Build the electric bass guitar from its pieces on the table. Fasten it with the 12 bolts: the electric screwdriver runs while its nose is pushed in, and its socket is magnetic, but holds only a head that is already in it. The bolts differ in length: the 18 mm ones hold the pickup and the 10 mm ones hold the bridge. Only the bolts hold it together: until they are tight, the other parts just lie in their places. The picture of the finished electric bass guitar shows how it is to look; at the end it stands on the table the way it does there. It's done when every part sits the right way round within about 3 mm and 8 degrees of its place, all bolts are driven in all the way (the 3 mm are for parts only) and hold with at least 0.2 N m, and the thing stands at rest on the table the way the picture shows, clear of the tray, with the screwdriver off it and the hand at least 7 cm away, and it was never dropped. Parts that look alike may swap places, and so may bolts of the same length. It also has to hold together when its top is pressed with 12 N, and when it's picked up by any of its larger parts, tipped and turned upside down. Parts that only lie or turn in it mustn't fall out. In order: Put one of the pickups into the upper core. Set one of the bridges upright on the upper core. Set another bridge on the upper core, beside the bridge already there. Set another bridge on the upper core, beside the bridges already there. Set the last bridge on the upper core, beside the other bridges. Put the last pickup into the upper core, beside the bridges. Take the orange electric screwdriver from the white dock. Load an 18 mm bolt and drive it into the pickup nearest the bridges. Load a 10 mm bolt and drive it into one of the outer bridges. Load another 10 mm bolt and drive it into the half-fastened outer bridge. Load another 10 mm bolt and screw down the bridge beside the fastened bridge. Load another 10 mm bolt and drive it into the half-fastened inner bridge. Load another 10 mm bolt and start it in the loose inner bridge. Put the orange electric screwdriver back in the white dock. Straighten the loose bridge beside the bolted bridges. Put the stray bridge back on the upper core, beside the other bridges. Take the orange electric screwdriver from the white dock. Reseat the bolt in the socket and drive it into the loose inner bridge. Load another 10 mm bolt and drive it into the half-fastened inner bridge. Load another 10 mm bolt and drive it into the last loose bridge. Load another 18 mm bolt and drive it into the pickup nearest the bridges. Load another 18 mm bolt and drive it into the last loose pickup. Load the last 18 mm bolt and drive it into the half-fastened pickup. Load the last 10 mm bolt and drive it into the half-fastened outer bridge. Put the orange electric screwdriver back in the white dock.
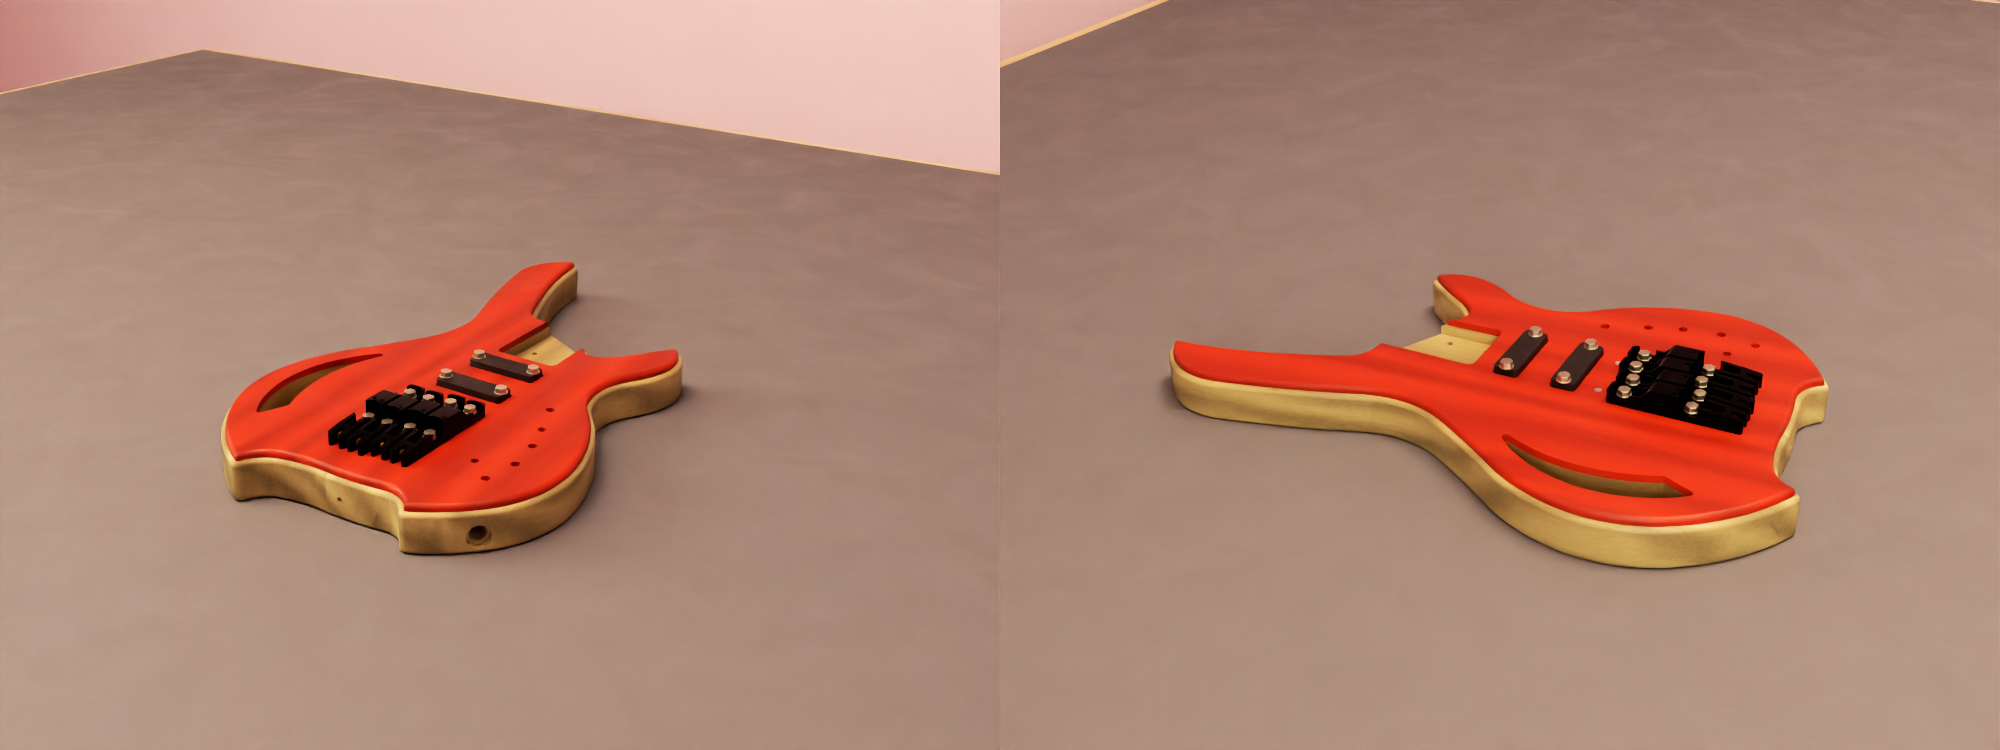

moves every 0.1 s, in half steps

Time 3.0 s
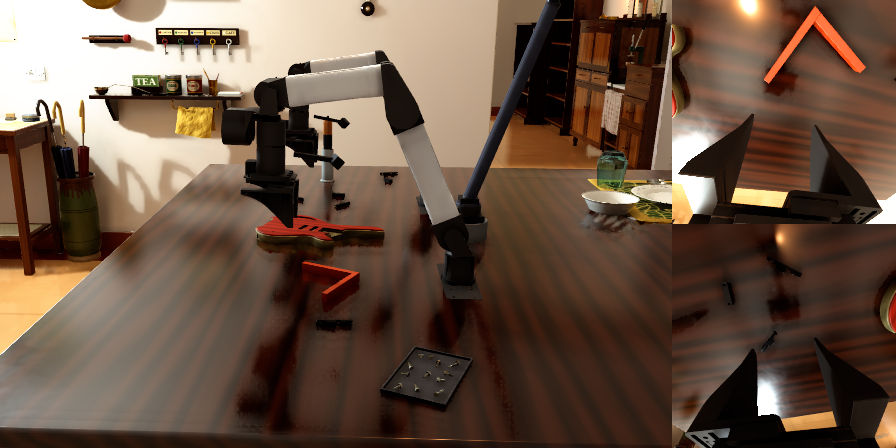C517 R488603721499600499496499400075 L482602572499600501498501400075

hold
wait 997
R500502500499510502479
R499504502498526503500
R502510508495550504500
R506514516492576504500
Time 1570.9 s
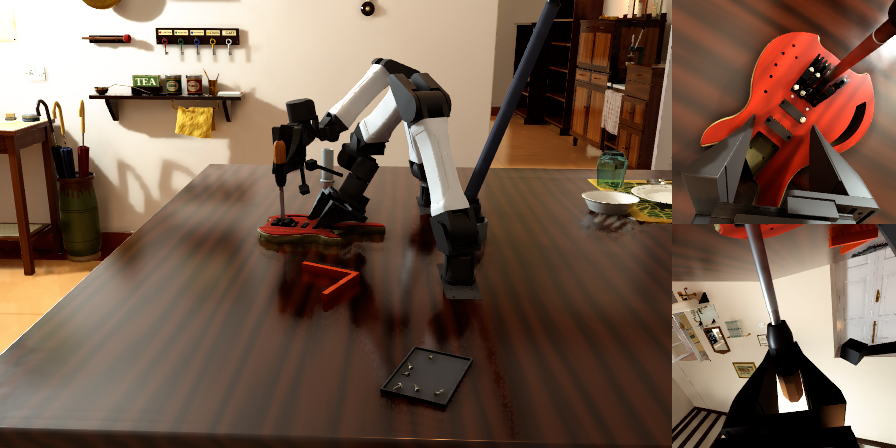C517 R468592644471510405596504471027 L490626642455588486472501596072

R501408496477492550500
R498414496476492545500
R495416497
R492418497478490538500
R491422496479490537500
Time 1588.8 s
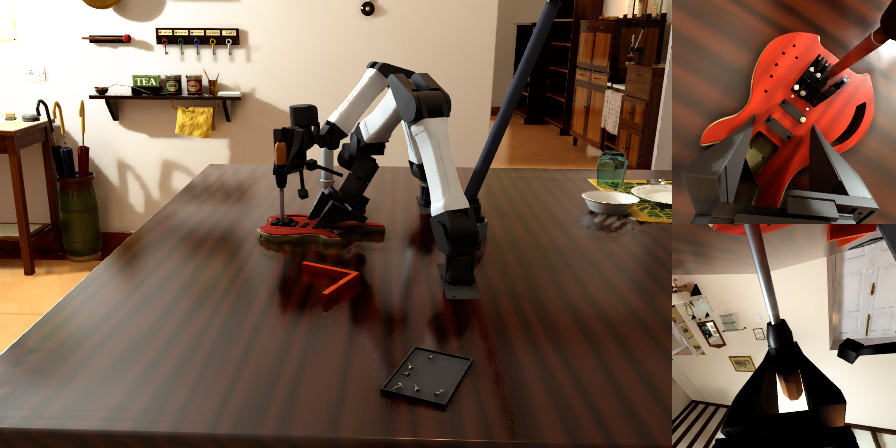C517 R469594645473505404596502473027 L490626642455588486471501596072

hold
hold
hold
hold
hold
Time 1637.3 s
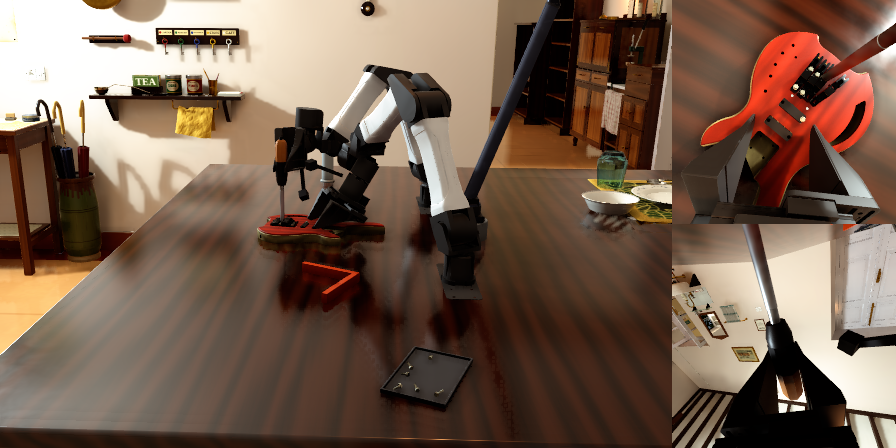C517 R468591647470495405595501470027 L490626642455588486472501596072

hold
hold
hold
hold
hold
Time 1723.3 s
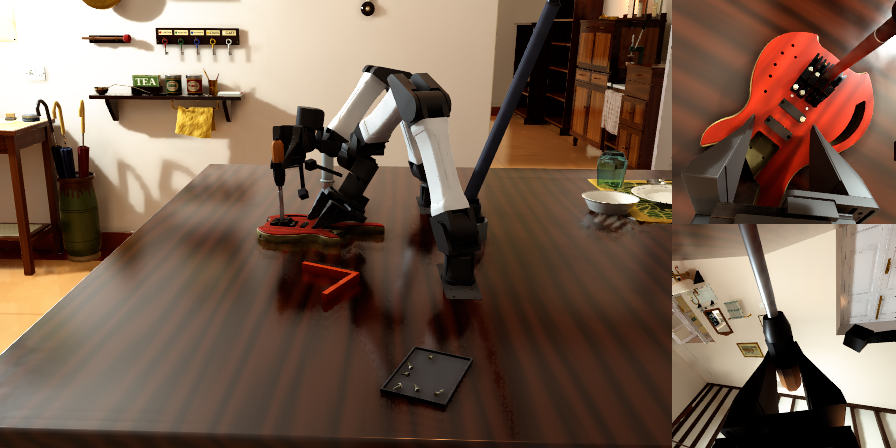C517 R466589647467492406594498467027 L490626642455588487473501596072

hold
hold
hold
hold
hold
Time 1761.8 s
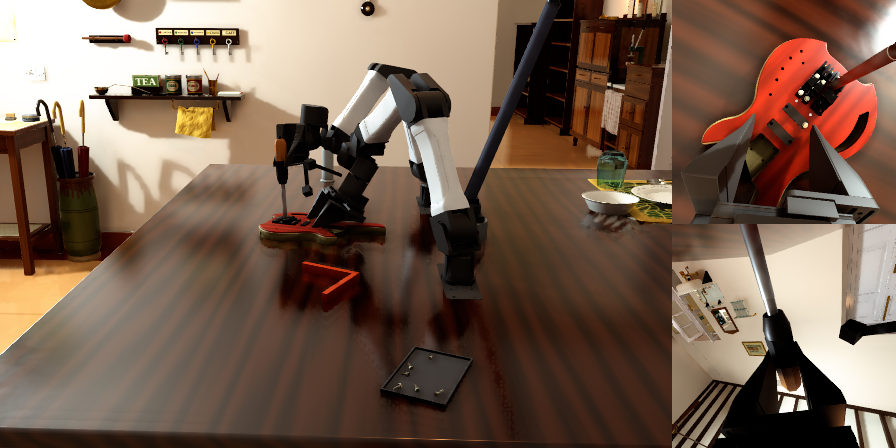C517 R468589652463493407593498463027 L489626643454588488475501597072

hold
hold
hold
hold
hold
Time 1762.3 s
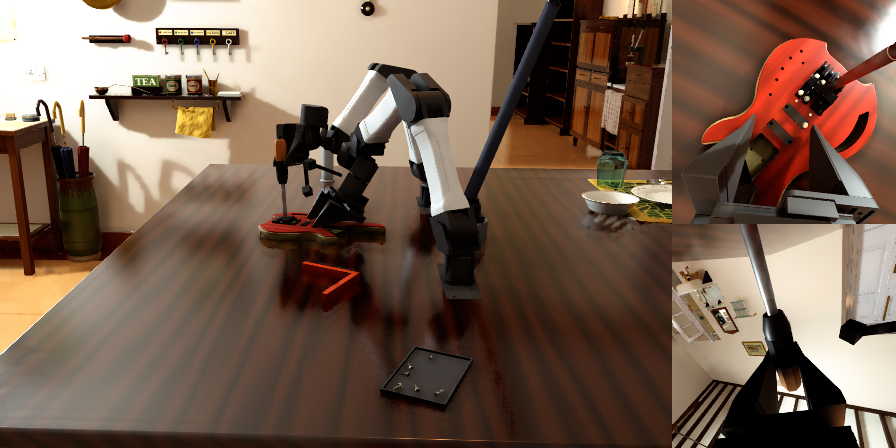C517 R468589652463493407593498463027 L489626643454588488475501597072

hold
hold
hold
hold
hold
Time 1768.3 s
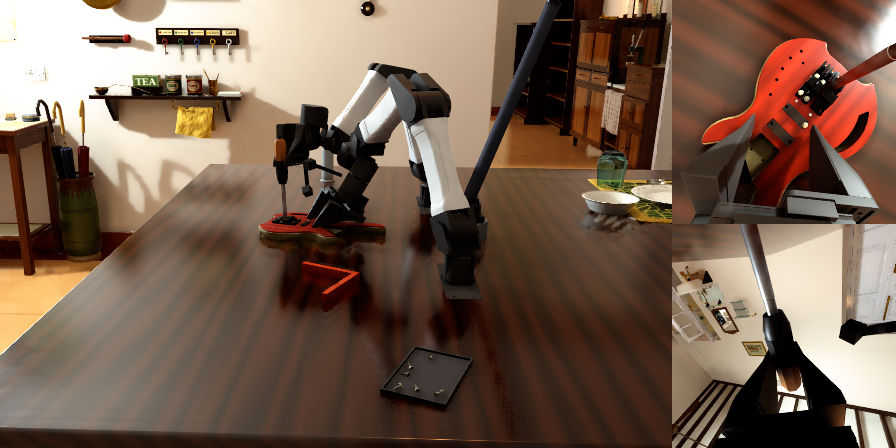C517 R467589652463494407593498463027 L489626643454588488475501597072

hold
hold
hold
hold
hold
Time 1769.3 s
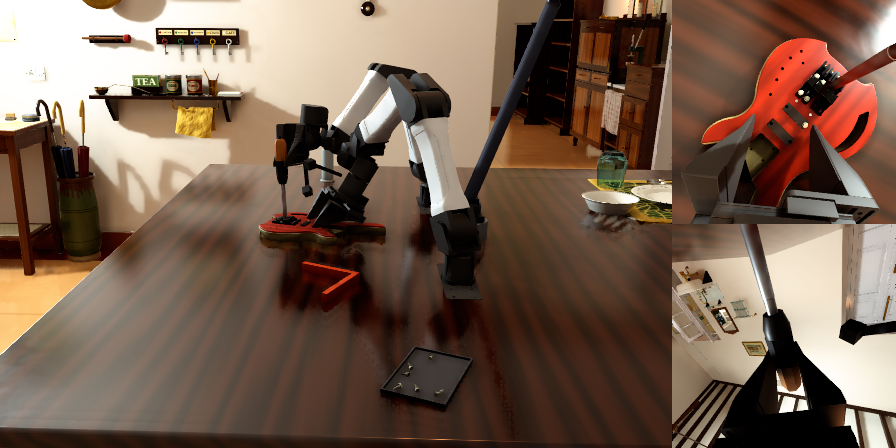C517 R468589652463494407593498463027 L489626643454588488475501597072

hold
hold
hold
hold
hold
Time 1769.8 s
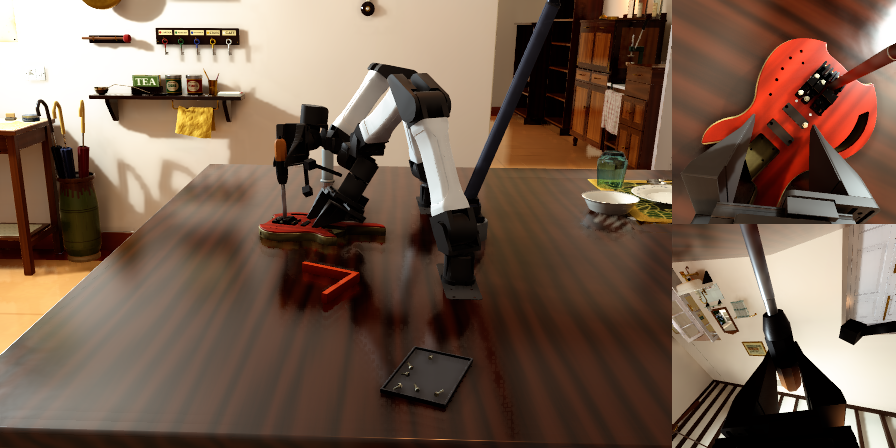C517 R467589652463494407593498463027 L489626643454588487475501597072

hold
hold
hold
hold
hold
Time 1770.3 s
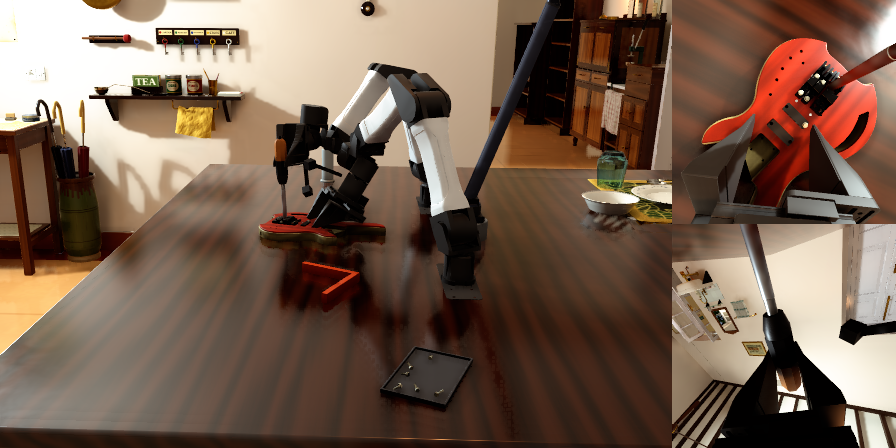C517 R467589652463494407593498463027 L489626643454588487475501597072

hold
hold
hold
hold
hold
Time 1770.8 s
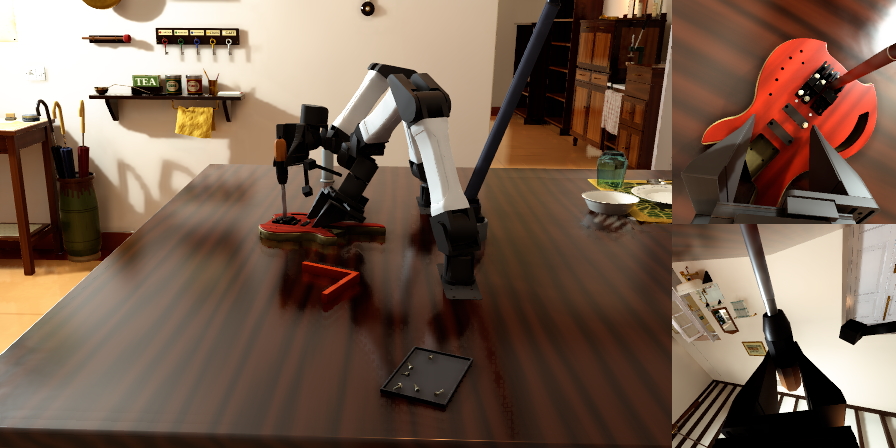C517 R467589652463494407593498463027 L489626643454588487475501597072

hold
hold
hold
hold
hold
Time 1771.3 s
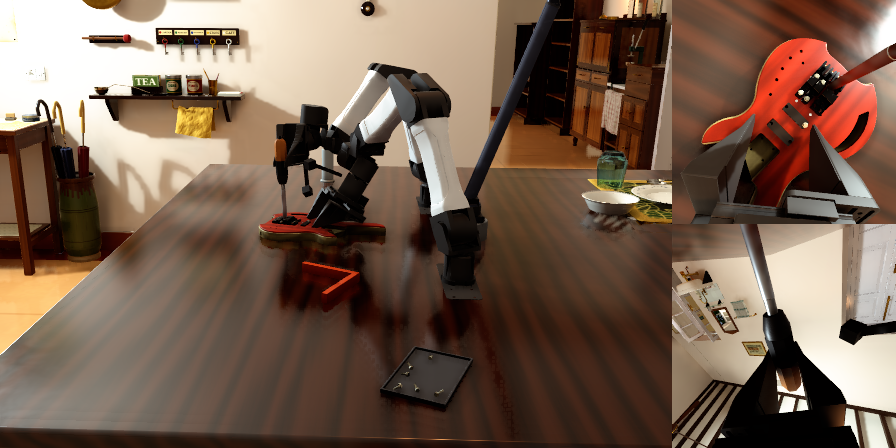C517 R467589652463494407593498463027 L489626643454588487475501597072

hold
hold
hold
hold
hold
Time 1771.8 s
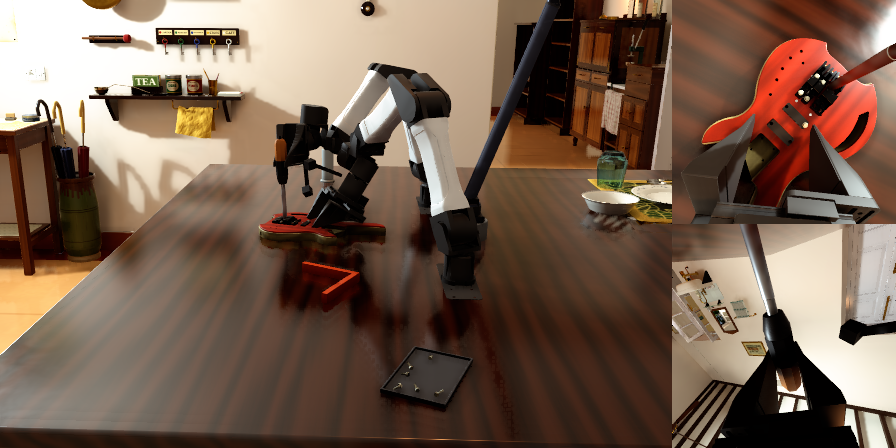C517 R468589652463494407593498463027 L489626643454588487475501597072

hold
hold
hold
hold
hold
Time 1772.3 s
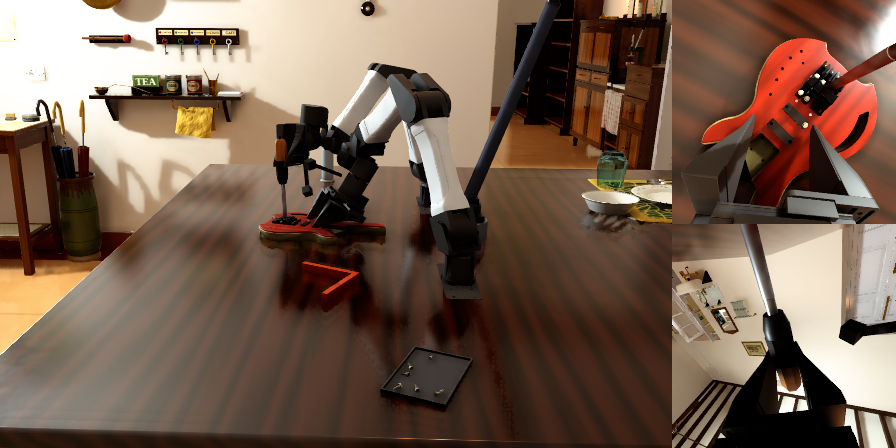C517 R468589652463494407593498463027 L489626643454588487475501597072

hold
hold
hold
hold
hold
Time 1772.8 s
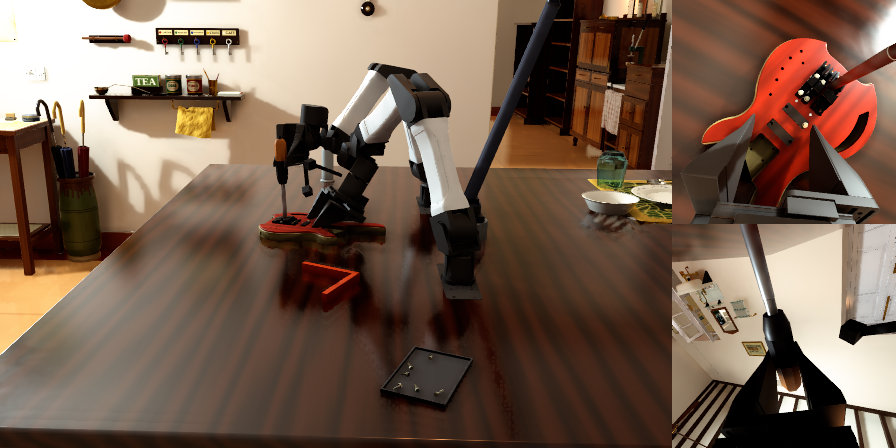C517 R468589652463494407593498463027 L489626643454588487475501597072

hold
hold
hold
hold
hold
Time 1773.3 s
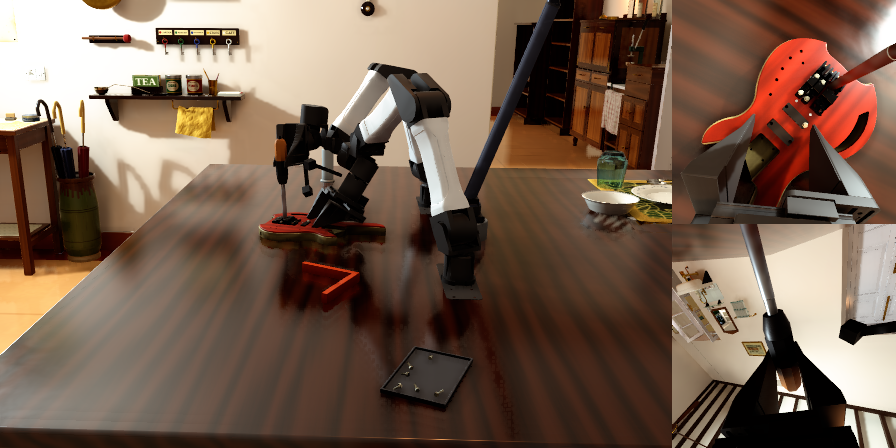C517 R468589652463494407593498463027 L489626643454588487475501597072

hold
hold
hold
hold
hold
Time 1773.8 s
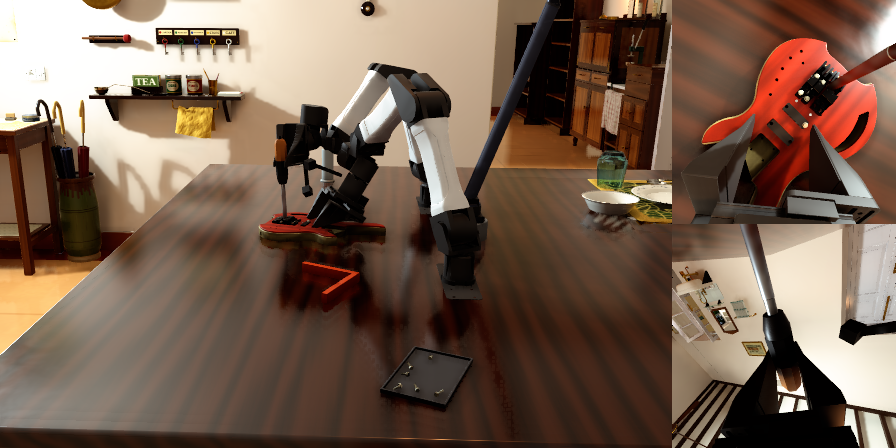C517 R468589652463494407593498463027 L489626643454588487475501597072

hold
hold
hold
hold
hold
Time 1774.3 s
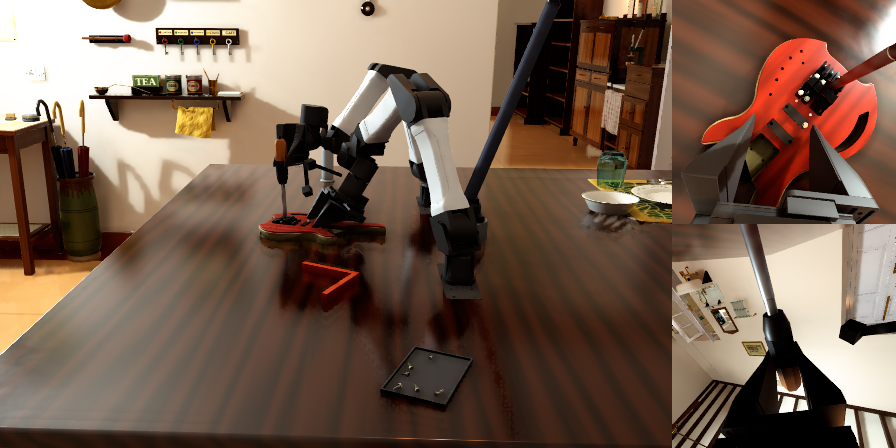C517 R468589652463494407593498463027 L489626643454588487475501597072

hold
hold
hold
hold
hold
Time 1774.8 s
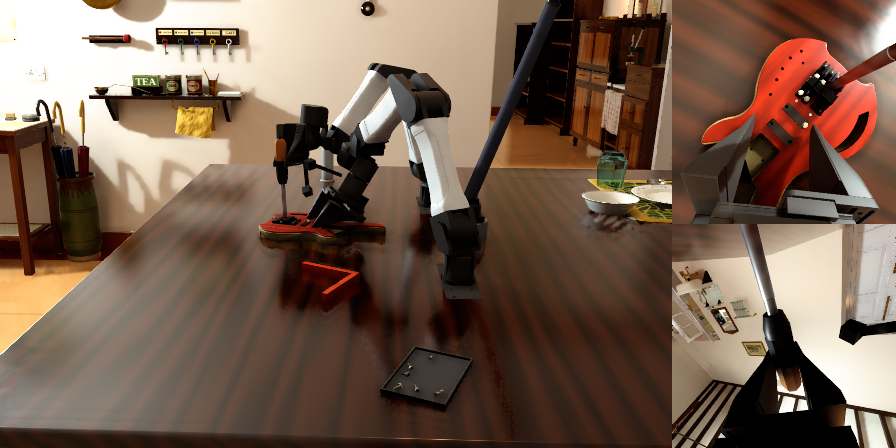C517 R468589652463494407593498463027 L489626643454588487475501597072

hold
hold
hold
hold
hold
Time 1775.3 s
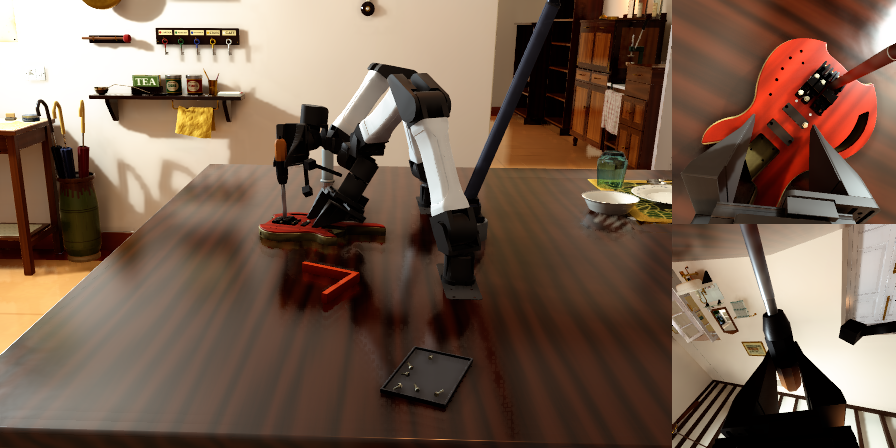C517 R468589652463494407593498463027 L489626643454588487475501597072

hold
hold
hold
hold
hold
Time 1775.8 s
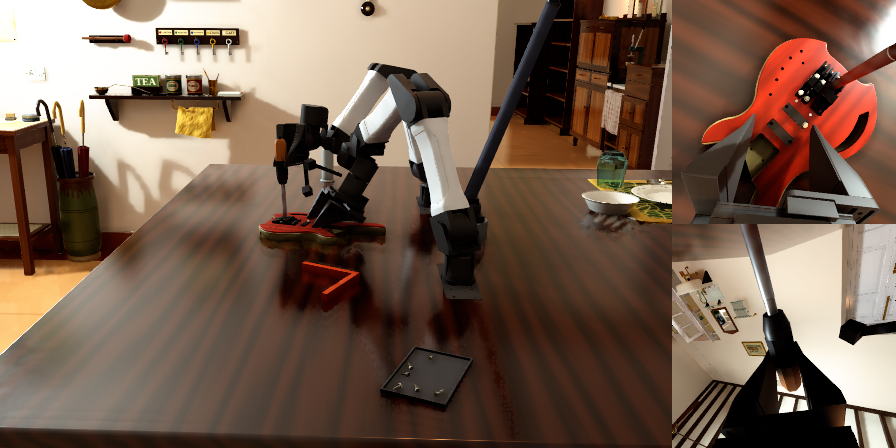C517 R468589652463494407593498463027 L489626643454588487475501597072

hold
hold
hold
hold
hold
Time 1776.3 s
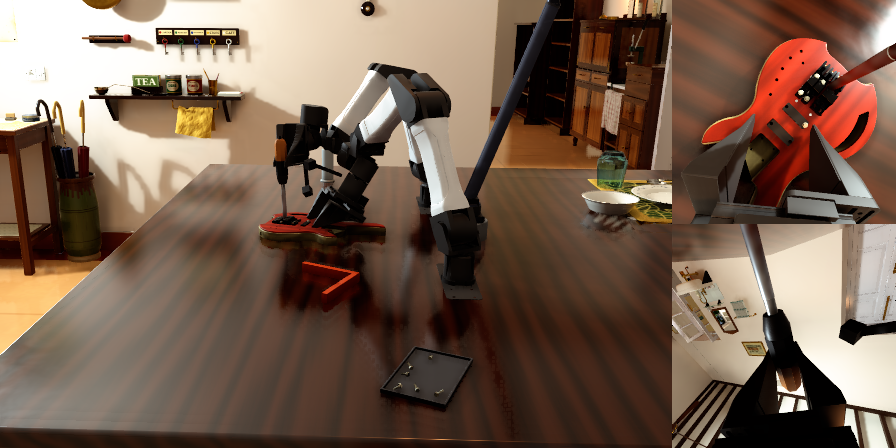C517 R468589652463494407593498463027 L489626643454588487474501597072

hold
hold
hold
hold
hold
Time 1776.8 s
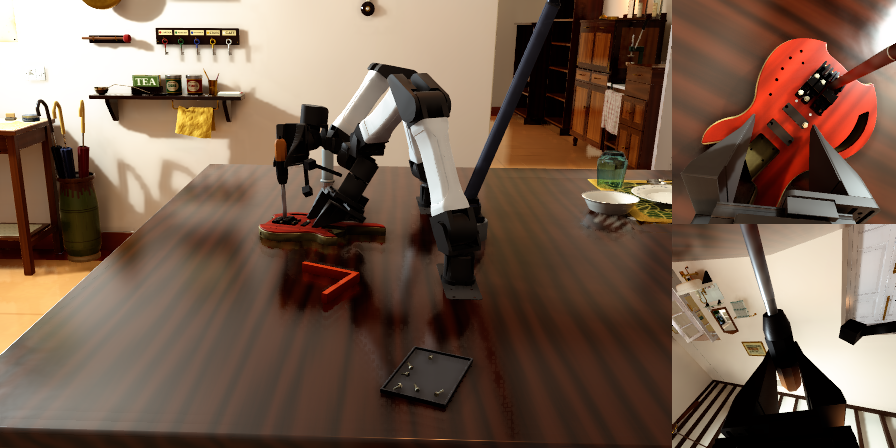C517 R468589652463493407593498463027 L489626643454588487474501597072

hold
hold
hold
hold
hold
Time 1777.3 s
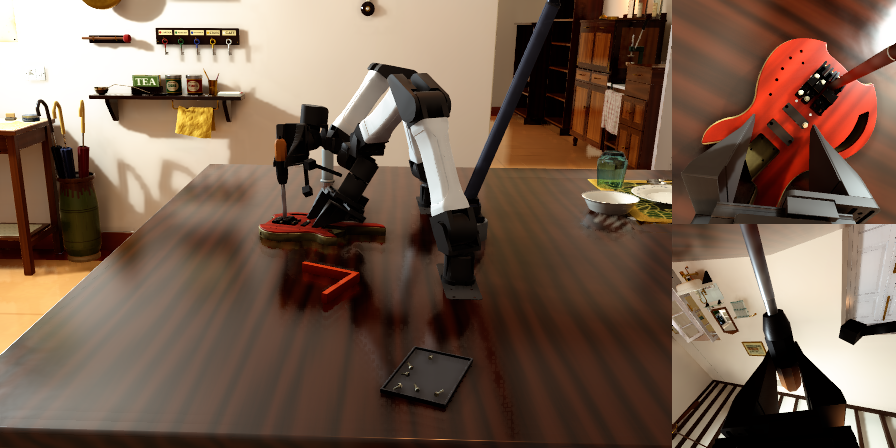C517 R468589652463494407593498463027 L489626643454588487474501597072

hold
hold
hold
hold
hold
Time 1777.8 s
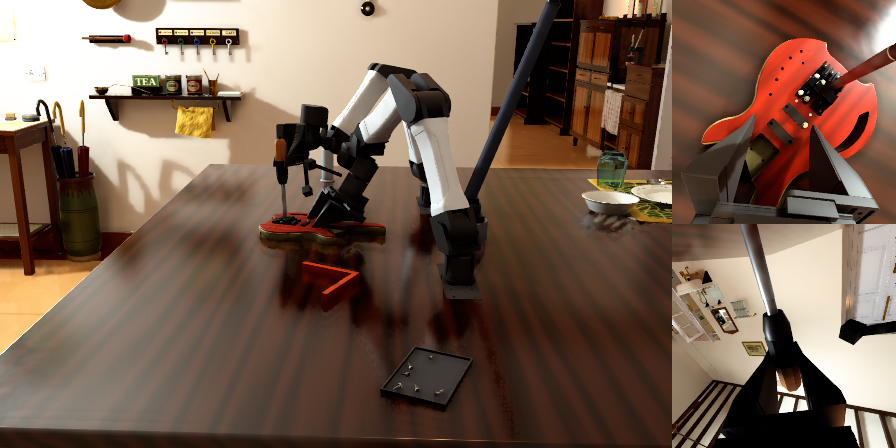C517 R468589652463494407593498463027 L489626643454588487474501597072

hold
hold
hold
hold
hold
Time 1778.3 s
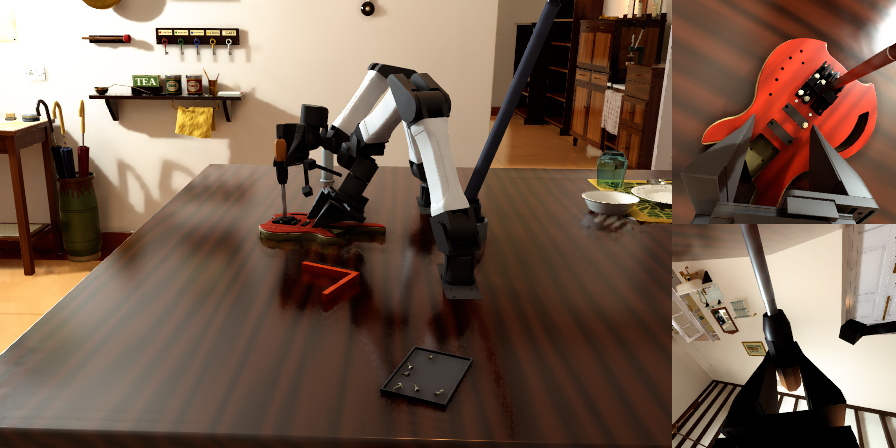C517 R468589652463493407593498463027 L489626643454588487474501597072

hold
hold
hold
hold
hold
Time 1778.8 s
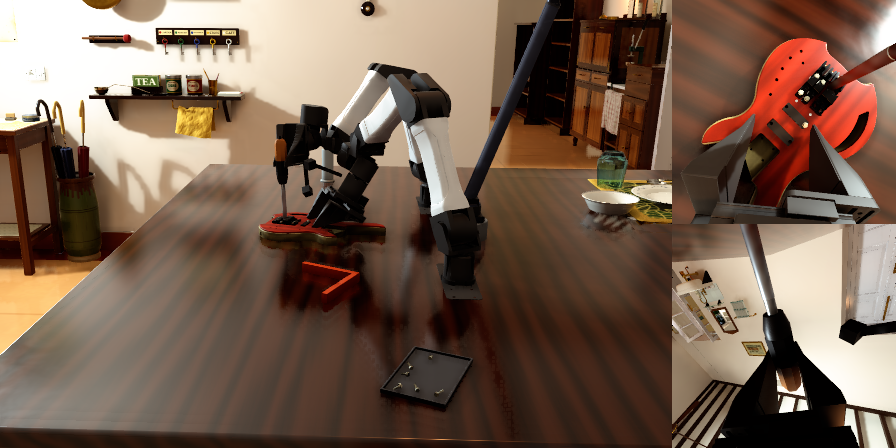C517 R468589652463493407593498463027 L489626643454588487474501597072

hold
hold
hold
hold
hold
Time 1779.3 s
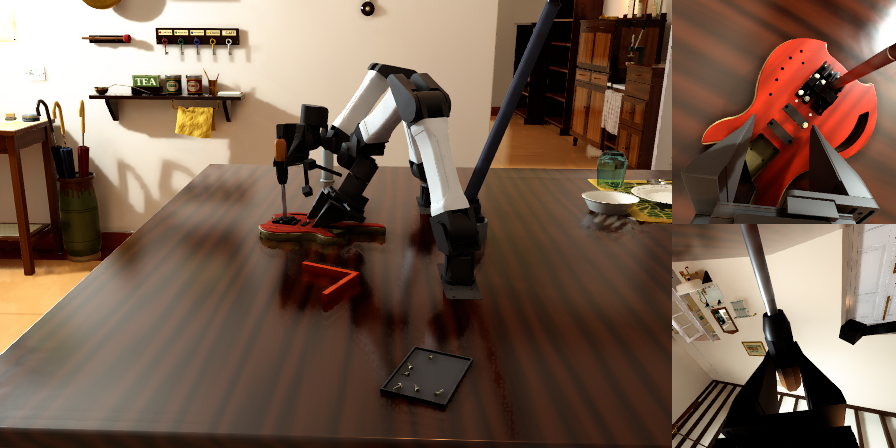C517 R468589652463493407593498463027 L489626643454588487474501597072

hold
hold
hold
hold
hold
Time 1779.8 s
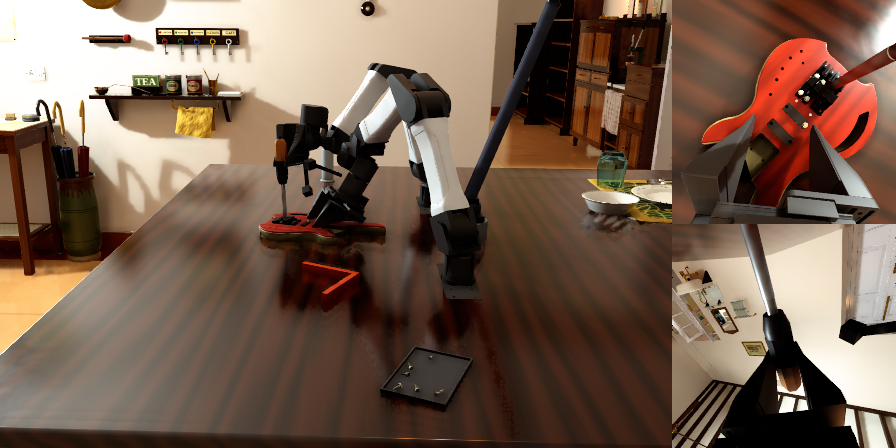C517 R468589652463493407593498463027 L489626643454588487474501597072

hold
hold
hold
hold
hold
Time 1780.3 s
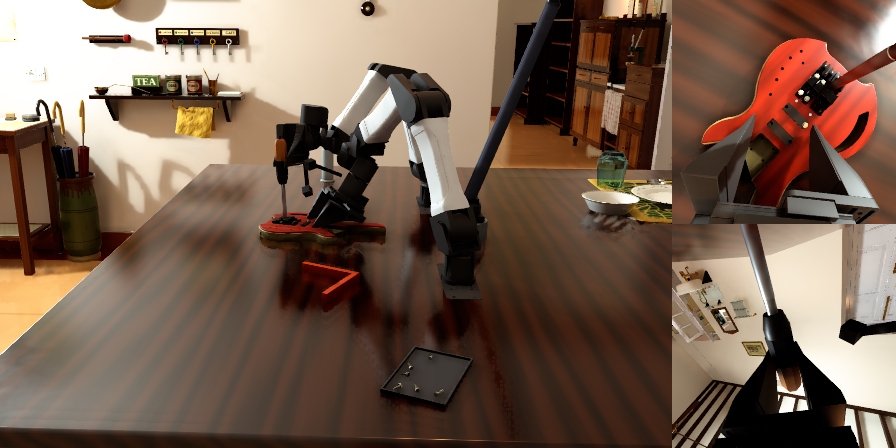C517 R468589652463493407593498463027 L489626643454588487474501597072

hold
hold
hold
hold
hold
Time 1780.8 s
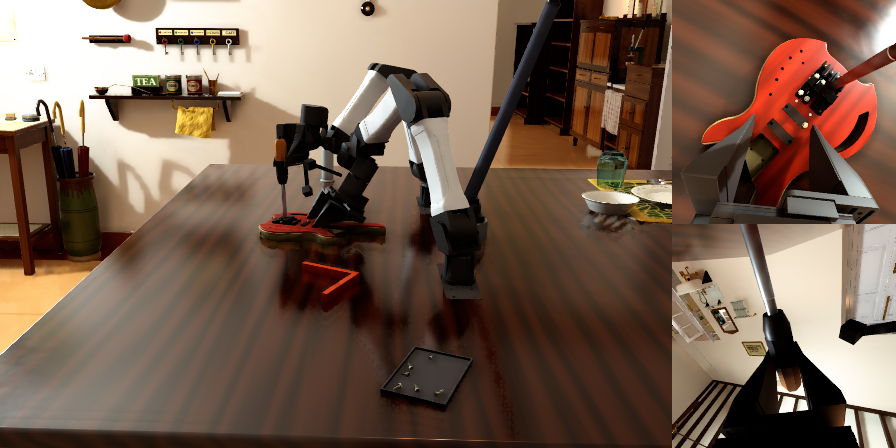C517 R468589652463493407593498463027 L489626643454588487474501597072

hold
hold
hold
hold
hold
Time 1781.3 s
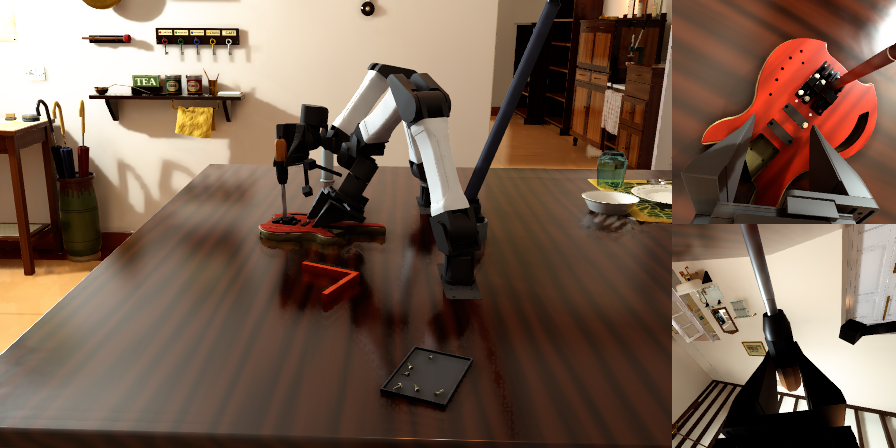C517 R468589652463493407593498463027 L489626643454588487474501597072

hold
hold
hold
hold
hold
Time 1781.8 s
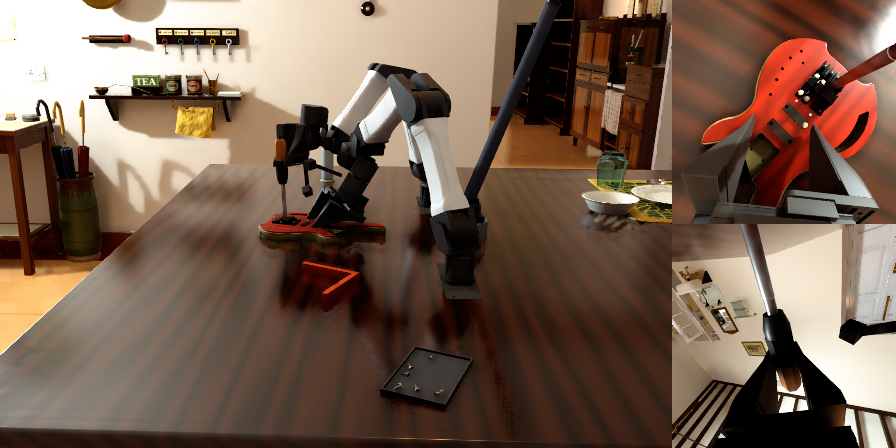C517 R468589652463493407593498463027 L489626643454588487474501597072

hold
hold
hold
hold
hold
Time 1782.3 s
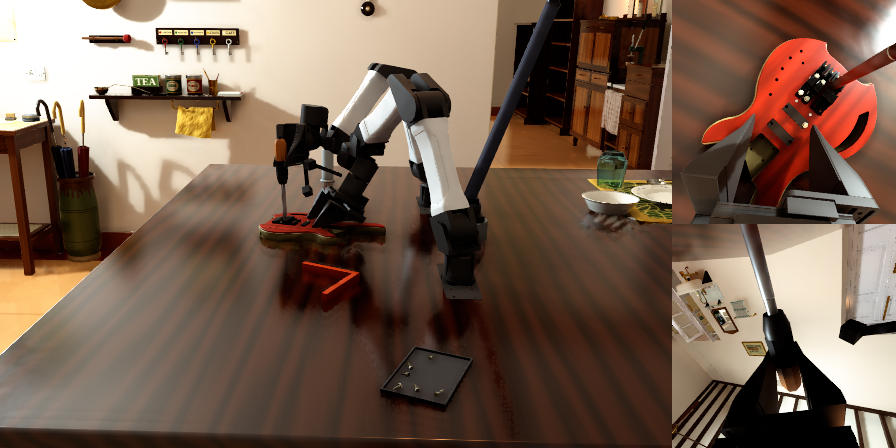C517 R468589652463493407593498463027 L489626643454588487474501597072

hold
hold
hold
hold
hold
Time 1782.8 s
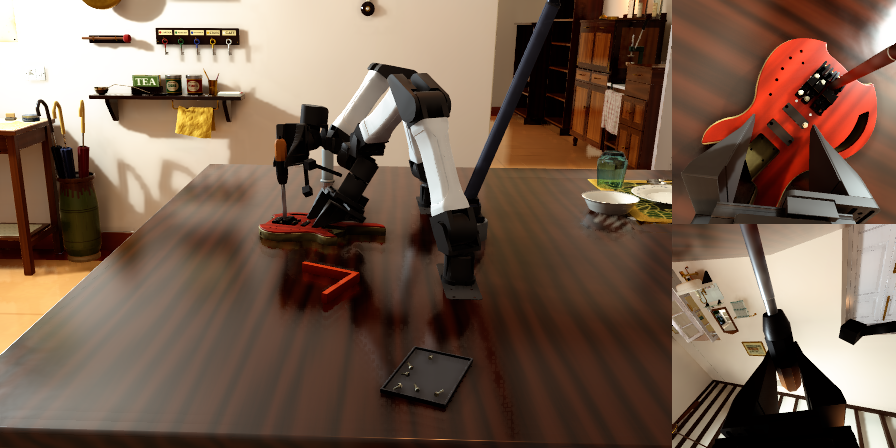C517 R468589652463493407593498463027 L489626643454588487474501597072

hold
hold
hold
hold
hold
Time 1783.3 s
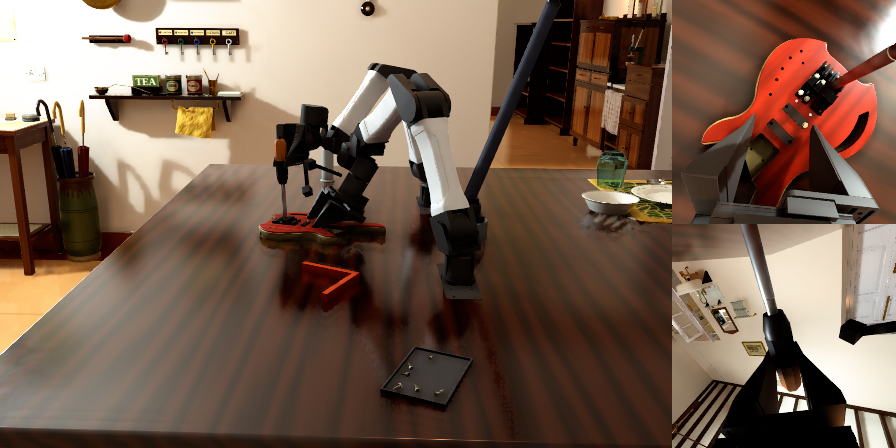C517 R468589652463493407593498463027 L489626643454588487474501597072

hold
hold
hold
hold
hold
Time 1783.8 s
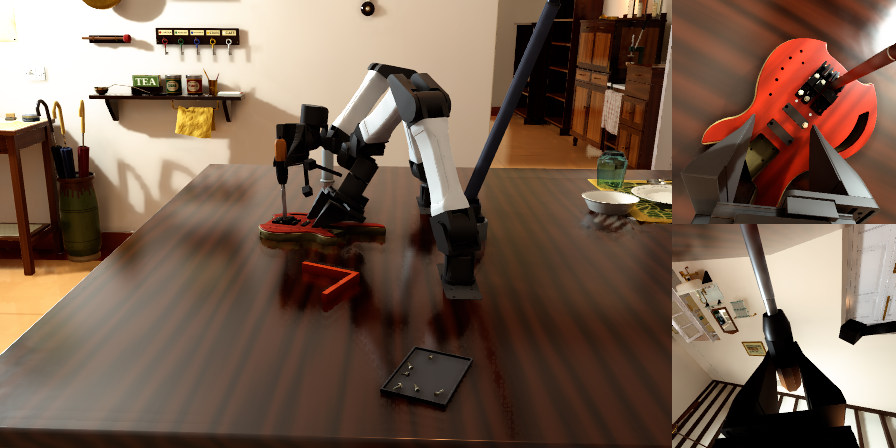C517 R468589652463493407593498463027 L489626643454588487474501597072

hold
hold
hold
hold
hold
